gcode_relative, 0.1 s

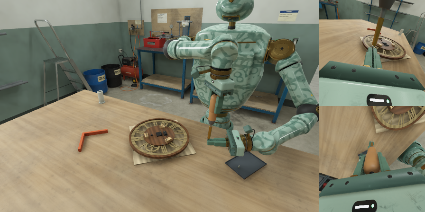R 529 59 268, -1 0 -100, -71 -70 1, 34. L 527 66 101, 35 -93 -10, -94 -35 0, 2. Base. Camera 1099 160 578, -75 -45 -49, -51 86 -1

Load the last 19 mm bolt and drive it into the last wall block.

T1 G91 G1 X0.0 Y-0.4 Z-2.0 A0.0 B0.0 C0.0 S24.3
T2 G91 G1 X0.0 Y0.0 Z0.0 A0.0 B0.0 C0.0 S0.2
